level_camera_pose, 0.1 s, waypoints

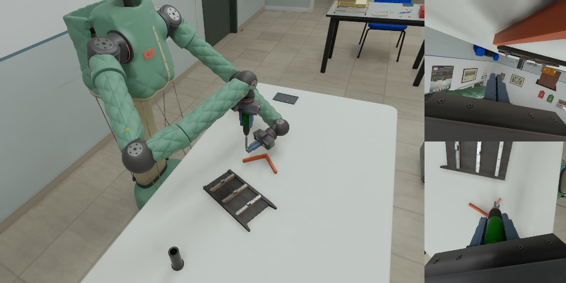R 95 742 980, 1 100 0, -89 0 46, 31. L 110 923 1006, -83 20 -52, 54 3 -84, 2. Camera 1011, -5 65 76, 100 8 0
R524686495501600500411500546031 L528731502417520448554503416002

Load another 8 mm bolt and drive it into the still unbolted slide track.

R524685495502600501411501546000 L526731497417516447554500416000
